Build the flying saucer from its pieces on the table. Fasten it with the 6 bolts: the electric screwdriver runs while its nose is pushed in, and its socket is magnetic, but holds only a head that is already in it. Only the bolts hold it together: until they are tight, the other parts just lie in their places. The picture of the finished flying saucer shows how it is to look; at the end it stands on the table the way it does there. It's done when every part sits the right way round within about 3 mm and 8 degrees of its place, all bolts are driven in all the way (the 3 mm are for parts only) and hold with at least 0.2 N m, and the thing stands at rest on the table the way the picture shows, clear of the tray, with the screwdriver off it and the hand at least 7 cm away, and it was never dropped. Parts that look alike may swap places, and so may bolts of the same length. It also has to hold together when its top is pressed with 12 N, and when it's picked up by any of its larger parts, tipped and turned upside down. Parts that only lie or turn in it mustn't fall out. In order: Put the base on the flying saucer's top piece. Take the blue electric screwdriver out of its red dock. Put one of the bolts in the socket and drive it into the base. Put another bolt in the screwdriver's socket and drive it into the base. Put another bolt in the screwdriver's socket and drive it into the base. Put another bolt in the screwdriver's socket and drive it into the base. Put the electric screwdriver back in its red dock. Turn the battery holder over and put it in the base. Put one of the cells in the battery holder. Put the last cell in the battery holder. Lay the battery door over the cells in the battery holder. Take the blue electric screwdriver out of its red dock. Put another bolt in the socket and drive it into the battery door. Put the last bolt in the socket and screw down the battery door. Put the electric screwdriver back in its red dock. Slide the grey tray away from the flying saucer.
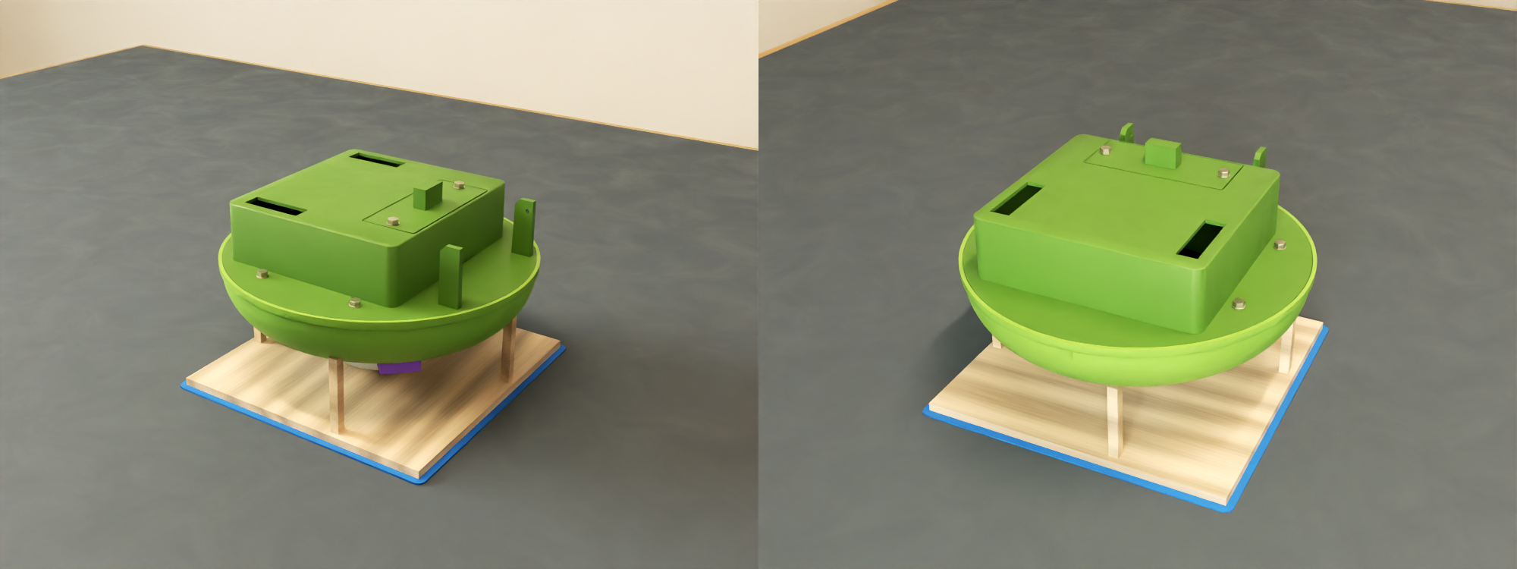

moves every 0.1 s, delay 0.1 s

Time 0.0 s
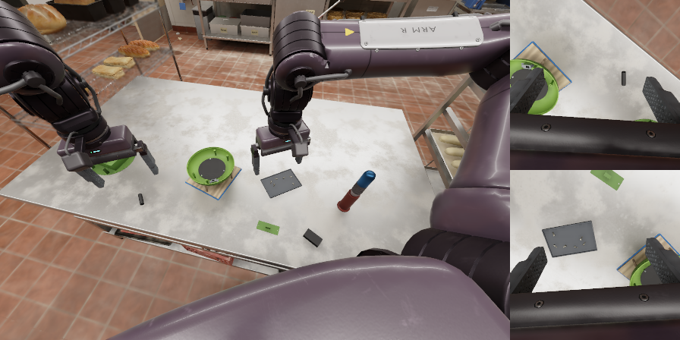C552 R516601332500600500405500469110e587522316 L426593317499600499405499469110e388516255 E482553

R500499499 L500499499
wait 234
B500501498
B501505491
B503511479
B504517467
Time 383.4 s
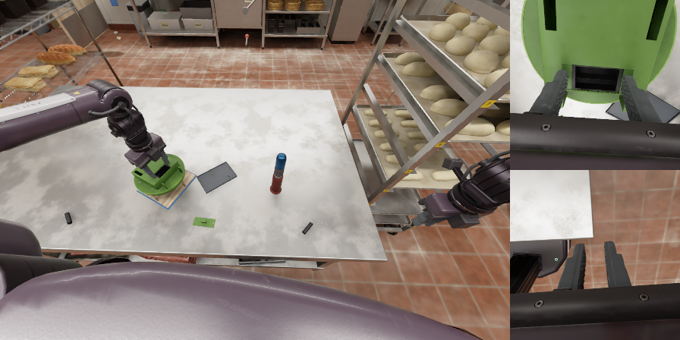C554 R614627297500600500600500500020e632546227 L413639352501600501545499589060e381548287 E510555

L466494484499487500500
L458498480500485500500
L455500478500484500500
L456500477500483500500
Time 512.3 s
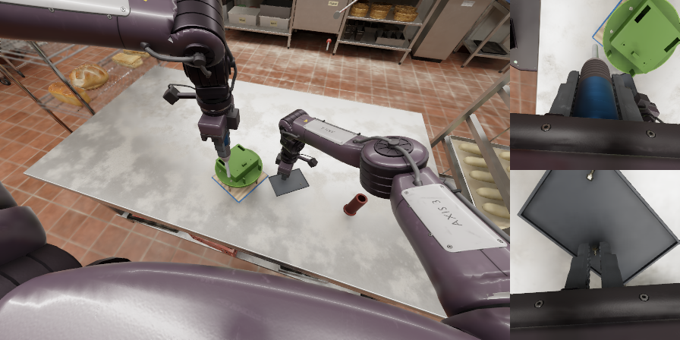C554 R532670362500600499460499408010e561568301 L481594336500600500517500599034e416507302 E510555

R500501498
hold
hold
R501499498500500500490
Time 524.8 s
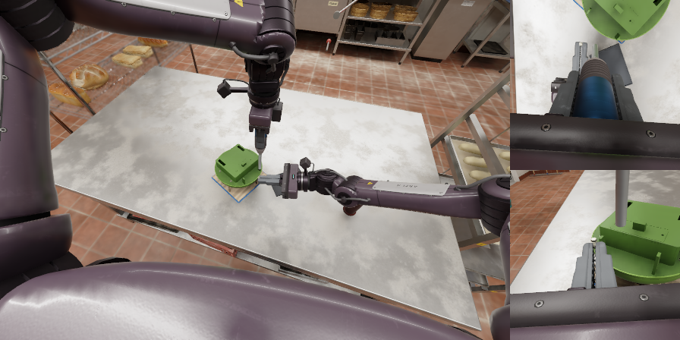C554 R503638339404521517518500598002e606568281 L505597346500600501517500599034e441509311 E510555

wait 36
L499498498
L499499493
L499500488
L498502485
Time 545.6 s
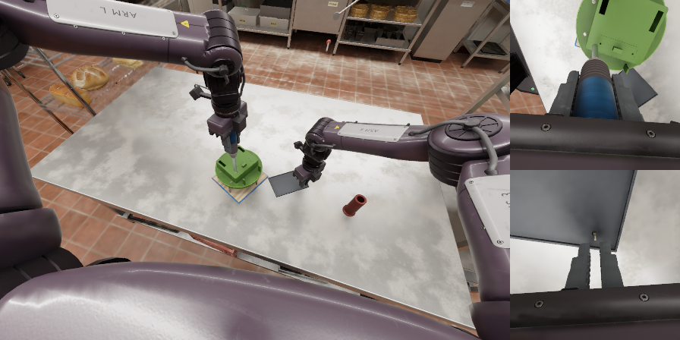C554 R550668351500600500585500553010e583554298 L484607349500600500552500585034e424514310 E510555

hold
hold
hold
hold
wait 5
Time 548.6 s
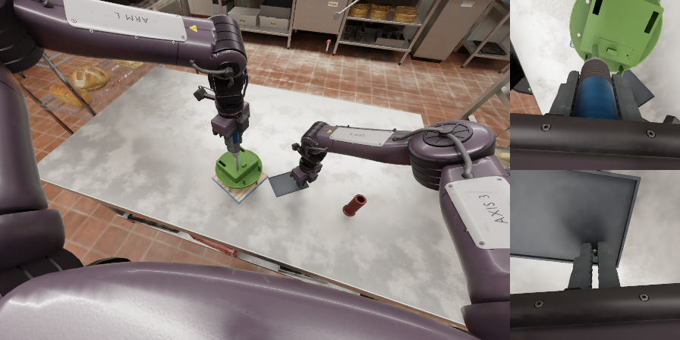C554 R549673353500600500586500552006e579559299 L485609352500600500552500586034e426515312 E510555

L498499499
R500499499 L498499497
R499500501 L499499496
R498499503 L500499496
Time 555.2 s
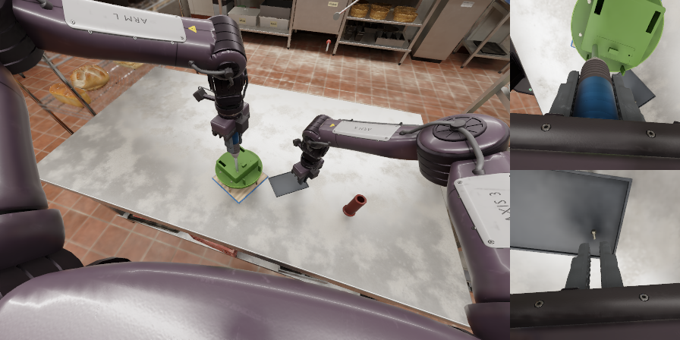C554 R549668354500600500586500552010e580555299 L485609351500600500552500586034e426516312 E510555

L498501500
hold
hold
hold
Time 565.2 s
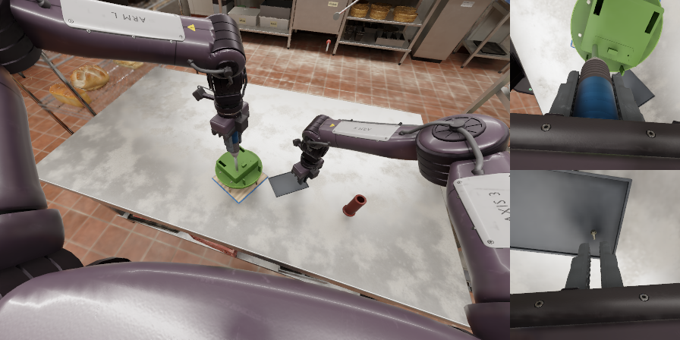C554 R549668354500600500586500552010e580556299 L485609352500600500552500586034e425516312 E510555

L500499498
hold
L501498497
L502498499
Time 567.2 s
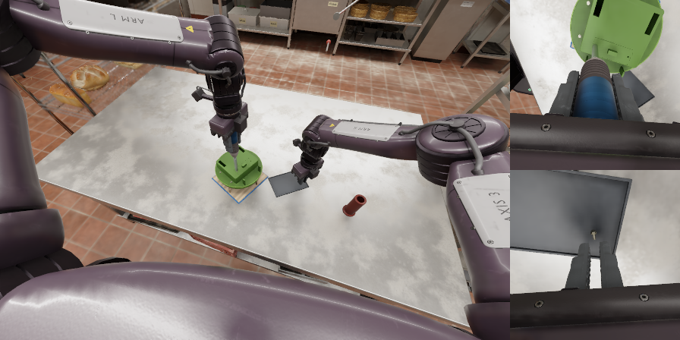C554 R549668354500600500586500552010e580556299 L484609352501600501552499586034e425516312 E510555

L503501499
hold
hold
hold
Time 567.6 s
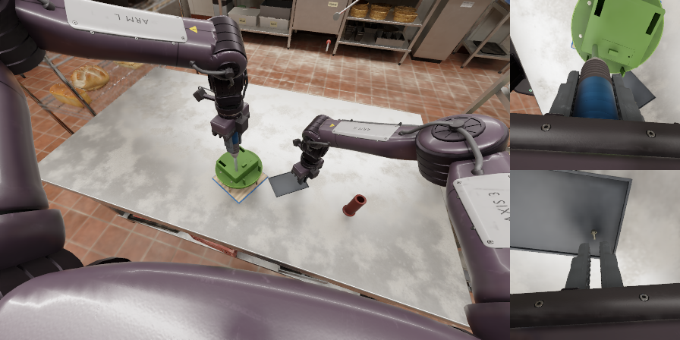C554 R549668354500600500586500552010e579556300 L485609352499600500552500586034e426516313 E510555

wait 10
L501500499
L501498499
L501496499
L499493497
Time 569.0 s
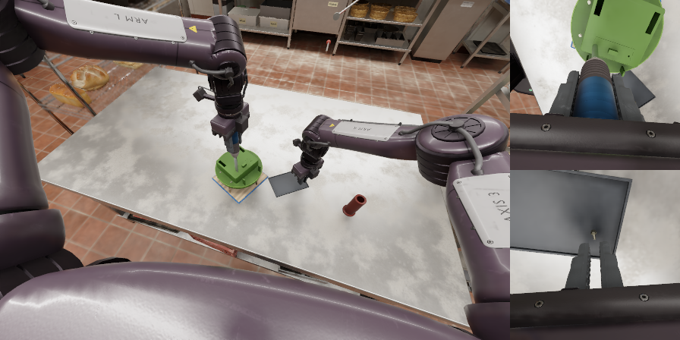C554 R549668354500600500586500552010e579556299 L485609352500600500552500586034e426516312 E510555

L498491494e501495497
L498493493
L498495493
L499497495
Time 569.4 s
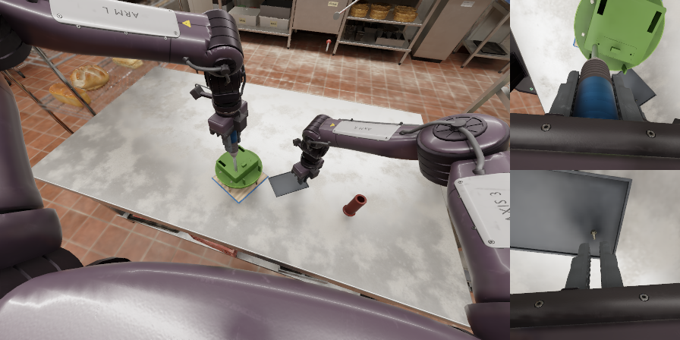C554 R549667354500600500586500552010e580555299 L484606350500600500552500586034e424514311 E510555

hold
hold
hold
hold
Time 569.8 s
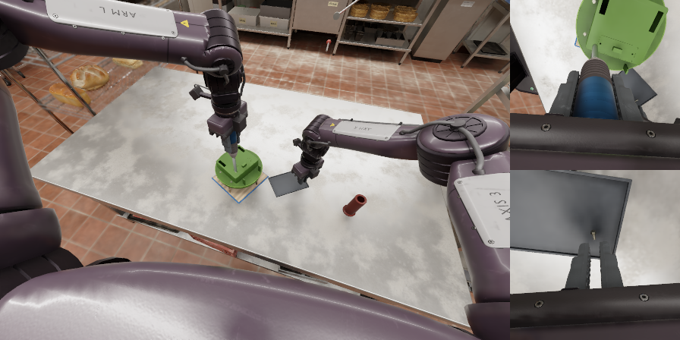C554 R549667354500600500586500552010e580555299 L484606349500600500552500586034e424514310 E510555

hold
hold
hold
hold
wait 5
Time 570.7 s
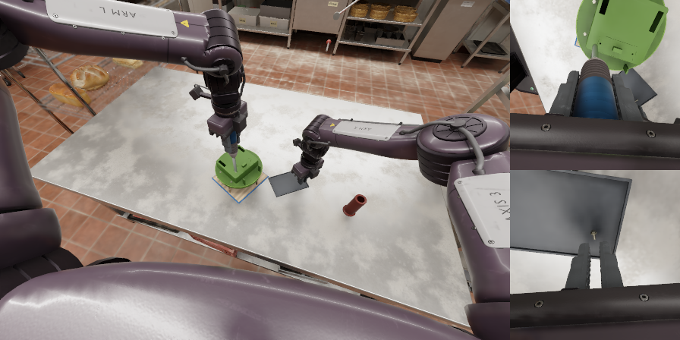C554 R549667354500600500586500552010e580555299 L484606349500600500552500586034e424514310 E510555

hold
hold
hold
hold
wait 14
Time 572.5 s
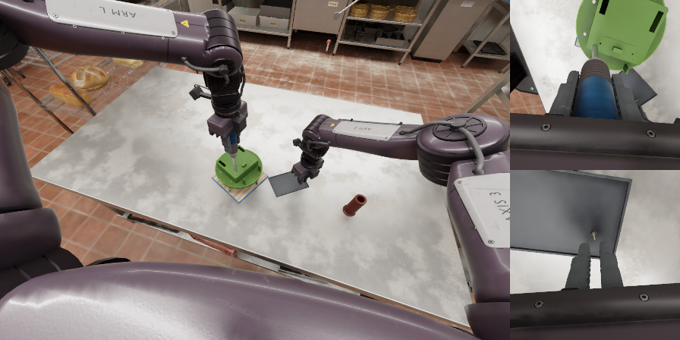C554 R549667354500600500586500552010e580555299 L484606349500600500552500586034e424514310 E510555

hold
hold
hold
hold
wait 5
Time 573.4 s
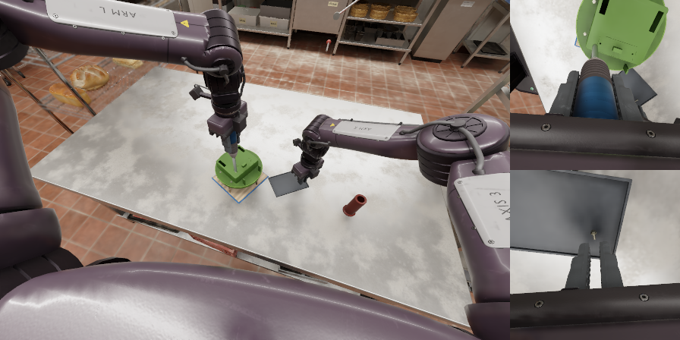C554 R549667354500600500586500552010e580555299 L484606349500600500552500586034e424514310 E510555

hold
hold
hold
hold
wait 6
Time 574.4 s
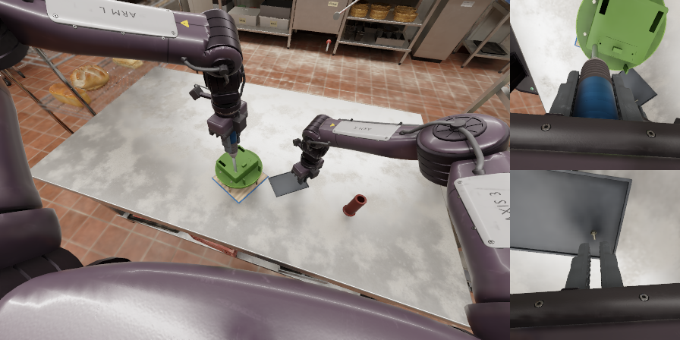C554 R549667354500600500586500552010e580555299 L484606349500600500552500586034e424514310 E510555

hold
hold
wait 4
R500500498
R500502498
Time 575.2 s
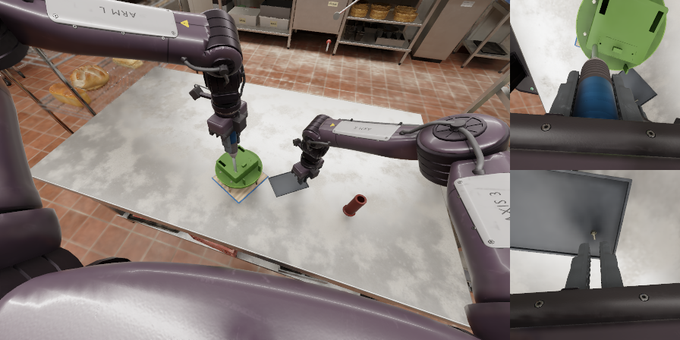C554 R549667354500600500586500552010e580555299 L484606349500600500552500586034e424514310 E510555

R500504499
R501507499
R501509498
R501508498
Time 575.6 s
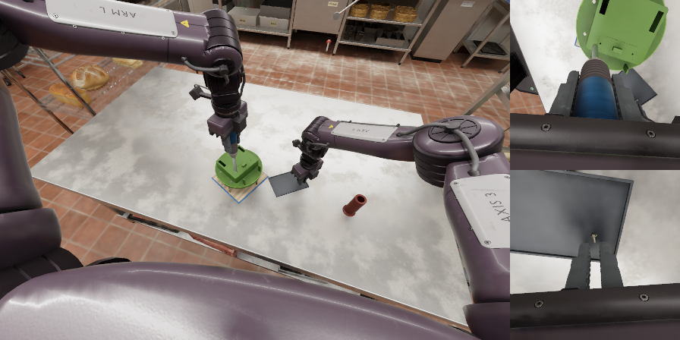C554 R549670354500600500586500552010e579557300 L484606349500600500552500586034e424514310 E510555

R501505499
R500503499
R500502498
hold
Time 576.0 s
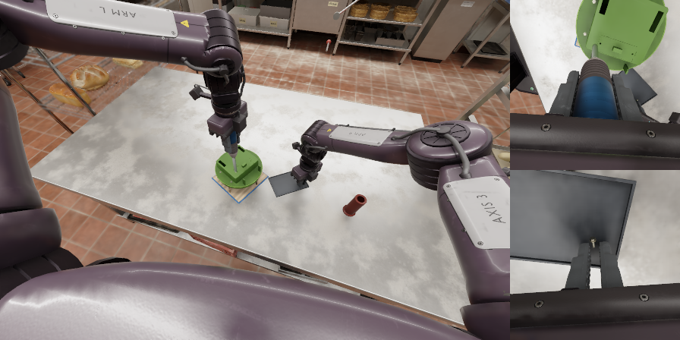C554 R549673354500600500586500552010e578559300 L484606349500600500552500586034e424514310 E510555

hold
R501500498500500500490
hold
hold
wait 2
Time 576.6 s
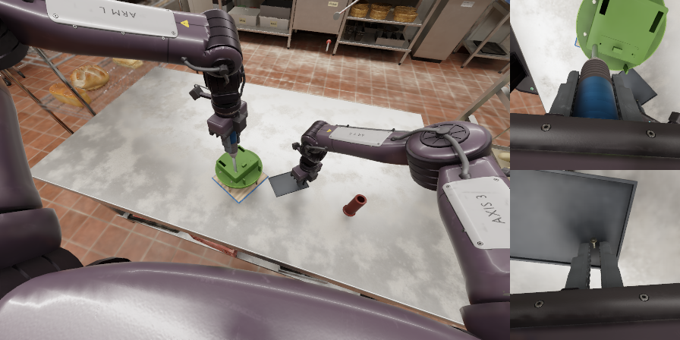C554 R549673354500600500586500552010e578559300 L484606349500600500552500586034e424514310 E510555

hold
hold
hold
hold
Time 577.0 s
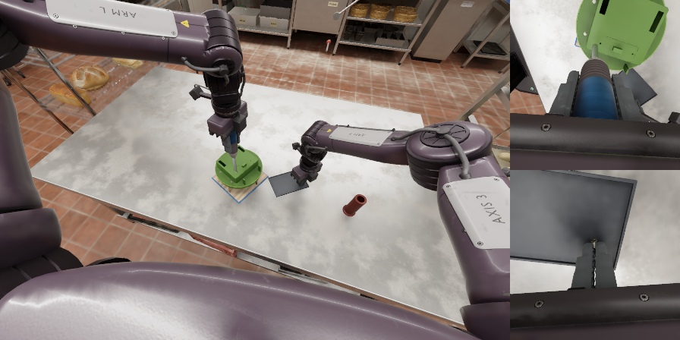C554 R549673354500600500586500552002e578559300 L484606349500600500552500586034e424514311 E510555

hold
hold
hold
hold
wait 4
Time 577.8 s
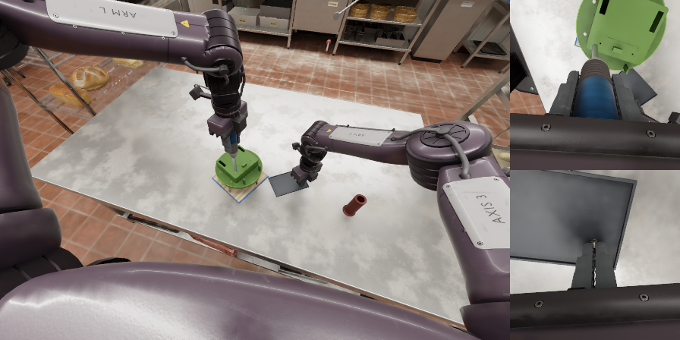C554 R549673354500600500586500552002e578559300 L484606349500600500552500586034e424514311 E510555

hold
hold
hold
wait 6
R499498498
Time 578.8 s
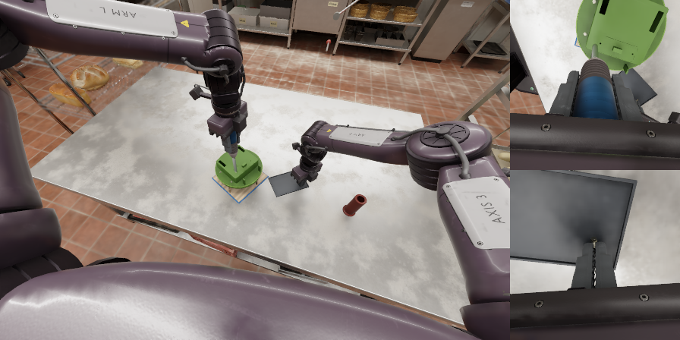C554 R549673354500600500586500552002e578559300 L484606349500600500552500586034e424514311 E510555

R497494497500498503500
R490487496502495509500
R481481493504490516500
R469476489508484524500
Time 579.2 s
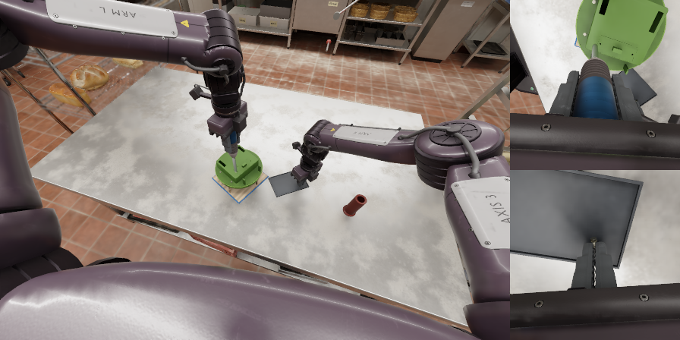C555 R547670353494600501584504555002e582557298 L484606349500600500552500586034e424514310 E510555

R460473486512480532500
R455469485516479536500
R453467484520479538500
R452466483524480538500
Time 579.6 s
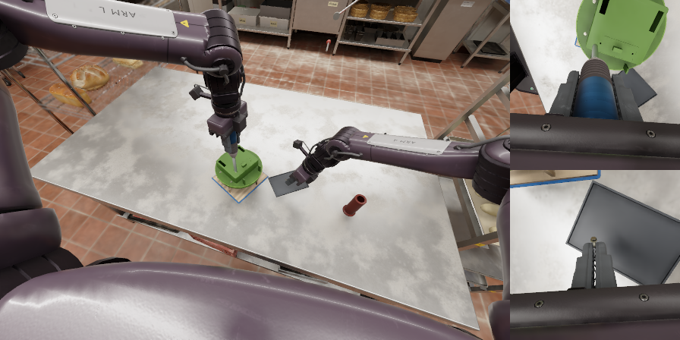C554 R530659349451587510558524578002e601556289 L484606349500600500552499586034e423514311 E510555

R454466483526483537500
R460468484526487533500
R467473486523491528500
R477481489517495520500
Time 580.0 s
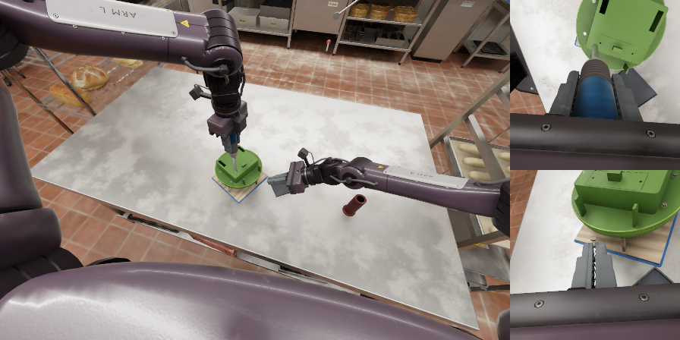C554 R510644342412544516524513596002e610568278 L484606349500600500552500586034e423514311 E510555

R486489493510498513500
R493495496504499506500
R498498498
hold
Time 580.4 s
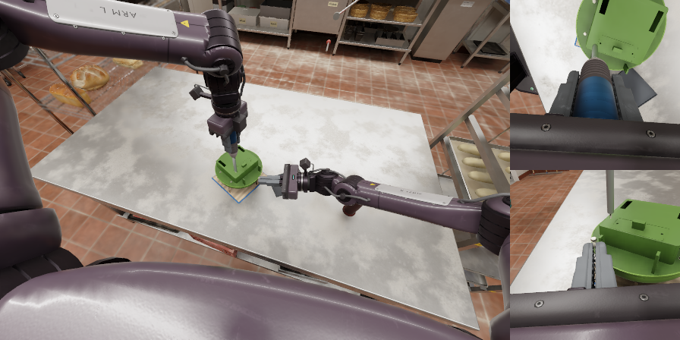C554 R504639339404522517518500598002e609575275 L484606349500600500552500586034e423514311 E510555

hold
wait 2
R500499499501500500500
hold
R500500499
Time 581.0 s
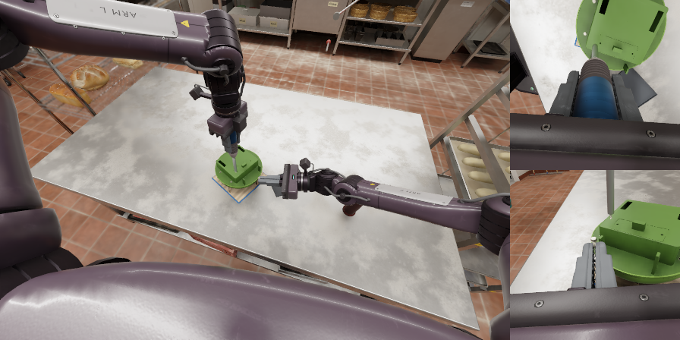C554 R504639339404522517518500598002e609575275 L484606349500600500552500586034e424514311 E510555

hold
hold
hold
hold
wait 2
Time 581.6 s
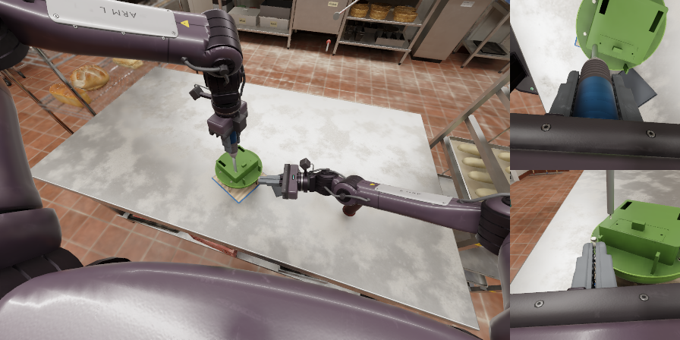C554 R504639339404521518518500598002e609576275 L484606349500600500552500586034e423514311 E510555

hold
hold
hold
hold
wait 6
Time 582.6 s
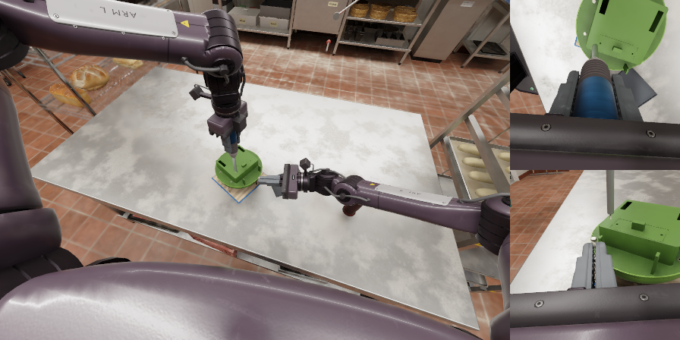C554 R504639339404521518518500598002e609576275 L484606349500600500552500586034e423514311 E510555

hold
hold
hold
hold
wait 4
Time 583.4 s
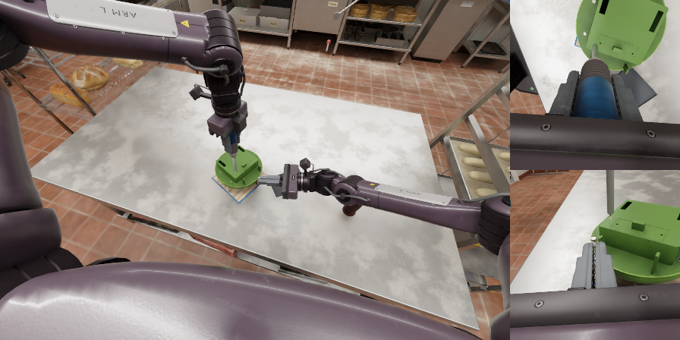C554 R504639339404521518518500598002e609576275 L484606349500600500552500586034e423514311 E510555

hold
hold
hold
hold
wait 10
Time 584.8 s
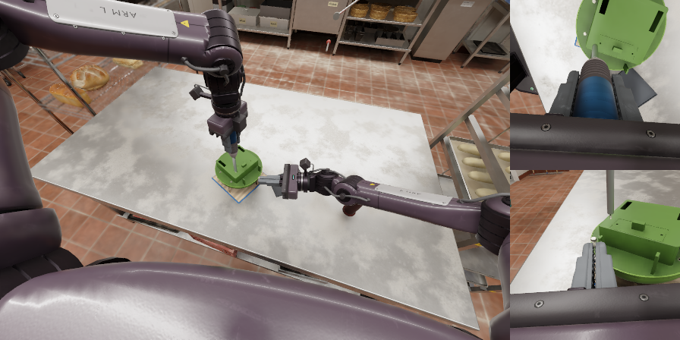C554 R504639339404521518518500598002e609576275 L484606349500600500552500586034e423514311 E510555

hold
hold
hold
hold
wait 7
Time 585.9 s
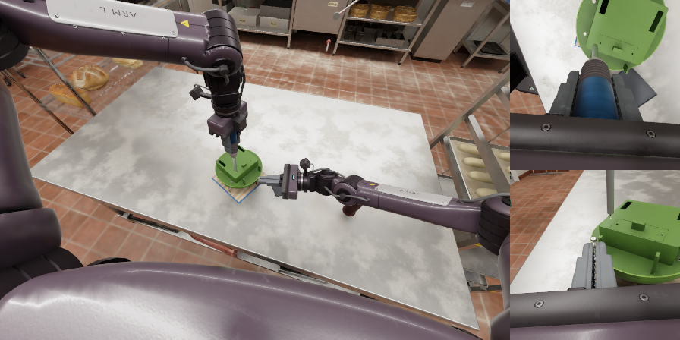C554 R504639339404521518518500598002e609576275 L484606349500600500552500586034e423514311 E510555

hold
hold
hold
hold
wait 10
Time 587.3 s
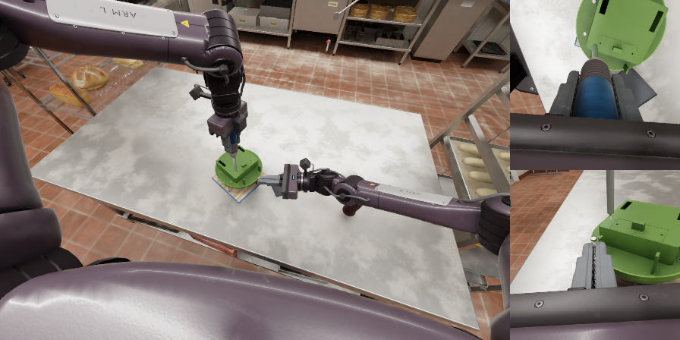C554 R504639339404521518518500598002e609576275 L484606349500600500552500586034e423514311 E510555

hold
hold
hold
hold
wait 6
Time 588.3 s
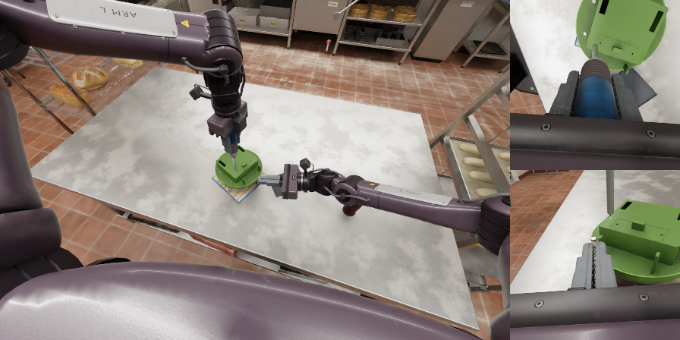C554 R504639339404521518518500598002e609576275 L484606349500600500552500586034e423514311 E510555

hold
hold
hold
hold
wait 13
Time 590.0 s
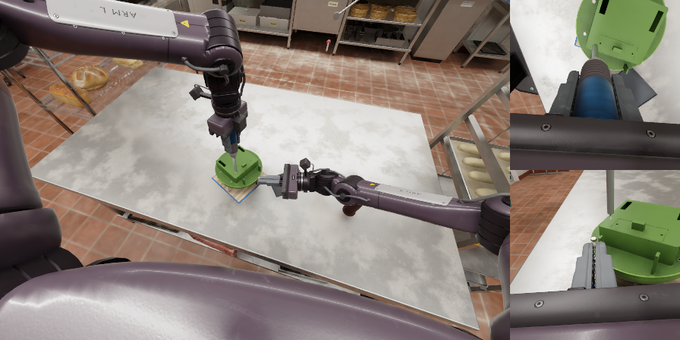C554 R504639339404521518518500598002e609576275 L484606349500600500552500586034e423514311 E510555

hold
hold
hold
hold
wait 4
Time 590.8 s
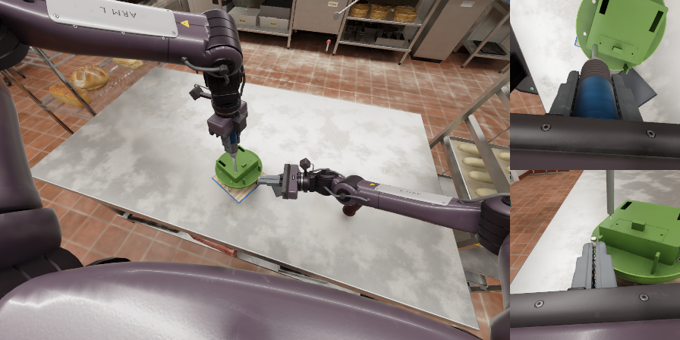C554 R504639339404521518518500598002e609576275 L484606349500600500552500586034e423514311 E510555

hold
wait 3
L500499501
L501500503
L502501504
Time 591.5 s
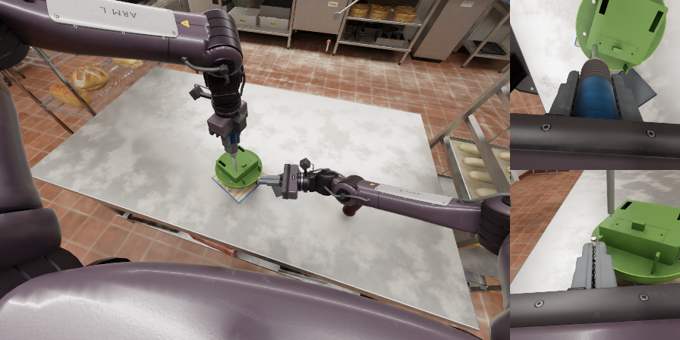C554 R504639339404521518518500598002e609576275 L484606350500600500552500586034e424514311 E510555

L502502503
L501501502
L500500500
hold
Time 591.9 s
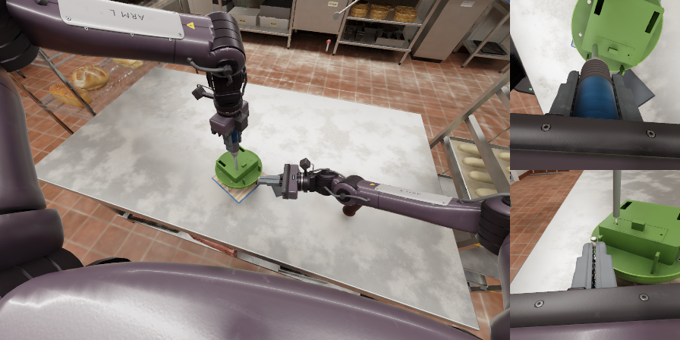C554 R504639339404521518518500598002e609576275 L485608352500600500552500586034e425515312 E510555

hold
L500499499
hold
hold
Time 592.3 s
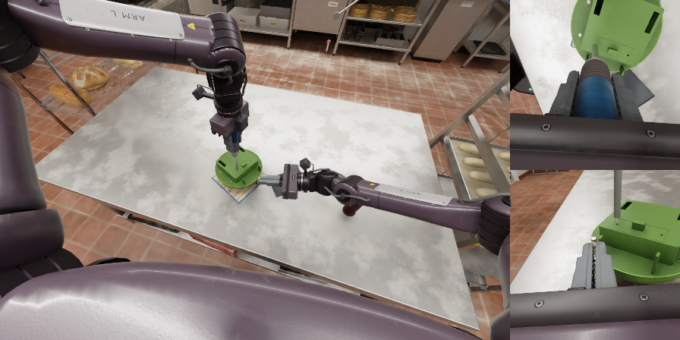C554 R504639339404521518518500598002e609576275 L485608352500600500552500586034e425515312 E510555

hold
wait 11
L499499499
L499500499
L500500498
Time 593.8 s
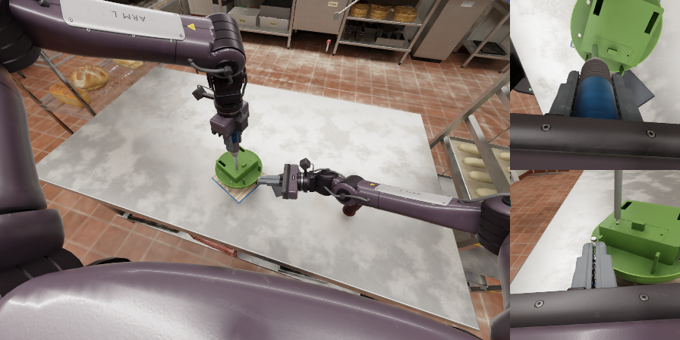C554 R504639339404521518518500598002e609576275 L485608352500600500552500586034e425515312 E510555

L500500498
hold
L500499499
L500500499
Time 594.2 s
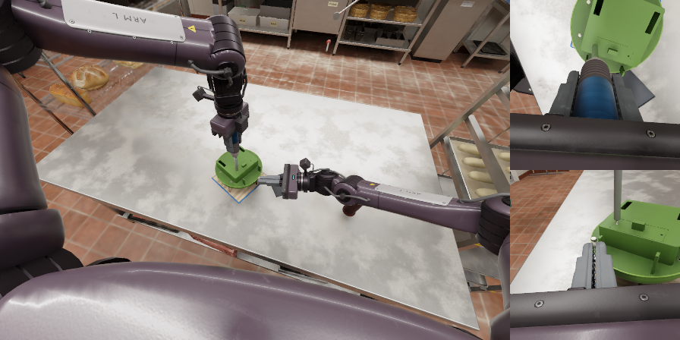C554 R504639339404521518518500598002e609576275 L485609352500600500552500586034e425516312 E510555

hold
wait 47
L500499499
L499501499
L499503498
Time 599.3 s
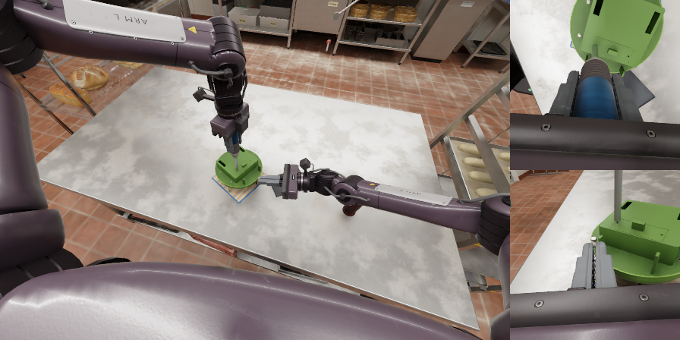C554 R504639339404521518518500598002e609576275 L485609352500600500552500586034e426516312 E510555

L500504498
L500504499
L500505499
hold
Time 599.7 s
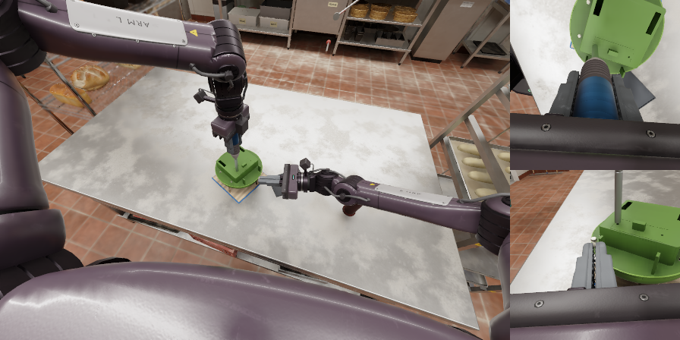C554 R504639339404521518518499598002e609576276 L485611352500600501552499586034e426516313 E510555

L499504499
hold
hold
hold
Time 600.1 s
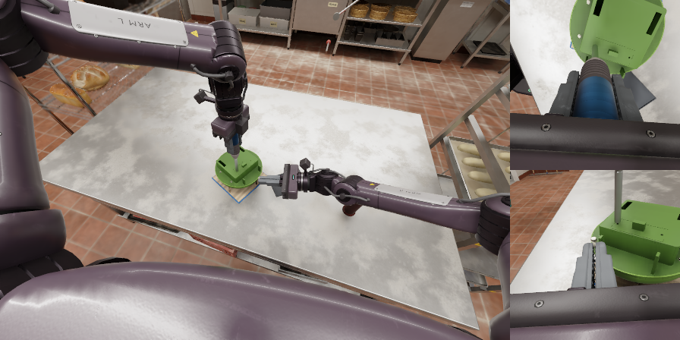C554 R504639339404521518518500598002e609576276 L485611352500600500552500586034e426517313 E510555

hold
hold
hold
L499504498
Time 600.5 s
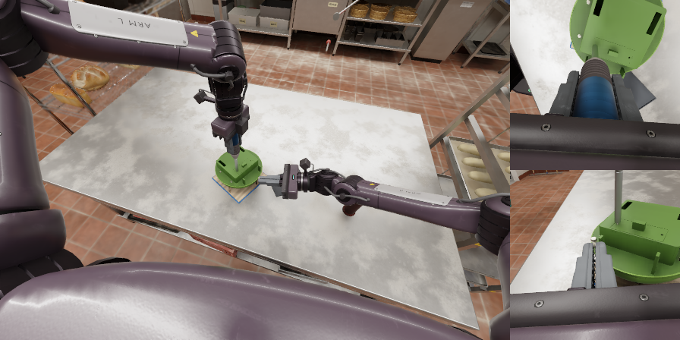C554 R504639339404521518518500598002e609576276 L485611352500600500552500586034e426517313 E510555

hold
hold
hold
L500504499
